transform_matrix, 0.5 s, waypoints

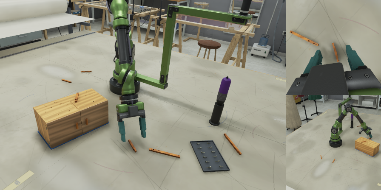R 357 291 812, 31 39 -87, 78 -63 0, 68. Camera 879 607 1348, -75 -42 -51, -52 85 6
matrix: 0.549 0.776 0.312 0.357 0.671 -0.631 0.390 0.291 0.499 -0.005 -0.866 0.812; gripper: 0.068

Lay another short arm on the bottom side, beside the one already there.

matrix: 0.440 0.843 0.309 0.364 0.691 -0.538 0.484 0.292 0.574 0.001 -0.819 0.793; gripper: 0.053
